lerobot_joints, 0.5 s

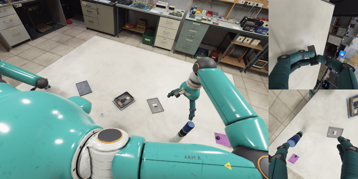R joints 66 100 -45 109 105 -94 -20, 381 -421 1052, 0 0 -100, 64 76 0, 126, tips 0 -75 146, 12 74 147, -12 74 147. L joints 47 89 -88 120 16 -82 -23, 328 572 803, 32 73 -60, 1 63 77, 8, tips 0 16 130, 12 -5 129, -12 -14 131. Torso joints 476. Base. Camera -34 -304 1530, 64 20 -74, 38 -92 8
{"right_j1.pos": 66.2, "right_j2.pos": 100.2, "right_j3.pos": -45.0, "right_j4.pos": 109.4, "right_j5.pos": 105.1, "right_j6.pos": -94.2, "right_j7.pos": -19.8, "right_grip.pos": 100, "right_thumb_x.pos": 0.0, "right_thumb_y.pos": -75.0, "right_thumb_z.pos": 145.6, "right_index_x.pos": 11.5, "right_index_y.pos": 73.8, "right_index_z.pos": 146.7, "right_middle_x.pos": -11.5, "right_middle_y.pos": 73.8, "right_middle_z.pos": 146.7, "left_j1.pos": 47.5, "left_j2.pos": 89.5, "left_j3.pos": -88.4, "left_j4.pos": 120.2, "left_j5.pos": 15.7, "left_j6.pos": -82.2, "left_j7.pos": -22.7, "left_grip.pos": 6, "left_thumb_x.pos": 0.0, "left_thumb_y.pos": 15.7, "left_thumb_z.pos": 130.4, "left_index_x.pos": 11.5, "left_index_y.pos": -4.5, "left_index_z.pos": 129.1, "left_middle_x.pos": -11.5, "left_middle_y.pos": -14.4, "left_middle_z.pos": 130.6, "t1.pos": 476.3, "forward.pos": 0.0, "left.pos": 0.0, "turn_left.pos": 0.0}

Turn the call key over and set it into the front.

{"right_j1.pos": 66.6, "right_j2.pos": 100.9, "right_j3.pos": -44.5, "right_j4.pos": 109.7, "right_j5.pos": 105.6, "right_j6.pos": -94.3, "right_j7.pos": -19.8, "right_grip.pos": 100, "right_thumb_x.pos": 0.0, "right_thumb_y.pos": -74.9, "right_thumb_z.pos": 145.6, "right_index_x.pos": 11.5, "right_index_y.pos": 73.6, "right_index_z.pos": 146.8, "right_middle_x.pos": -11.5, "right_middle_y.pos": 73.6, "right_middle_z.pos": 146.8, "left_j1.pos": 42.6, "left_j2.pos": 87.6, "left_j3.pos": -82.5, "left_j4.pos": 118.9, "left_j5.pos": 12.6, "left_j6.pos": -85.8, "left_j7.pos": 15.8, "left_grip.pos": 0, "left_thumb_x.pos": 0.0, "left_thumb_y.pos": 11.4, "left_thumb_z.pos": 128.2, "left_index_x.pos": 11.5, "left_index_y.pos": -4.3, "left_index_z.pos": 129.1, "left_middle_x.pos": -11.5, "left_middle_y.pos": -8.7, "left_middle_z.pos": 127.8, "t1.pos": 473.6, "forward.pos": 0.0, "left.pos": 0.2, "turn_left.pos": 0.0}
